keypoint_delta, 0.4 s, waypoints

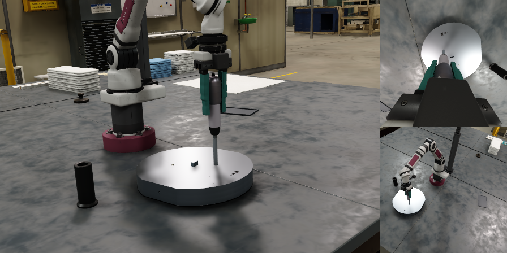R 46 242 1016, -1 100 1, -85 0 -52, 35. Camera 435, -1 27 96, 100 5 0

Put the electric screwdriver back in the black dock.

R500496500492500495508500505
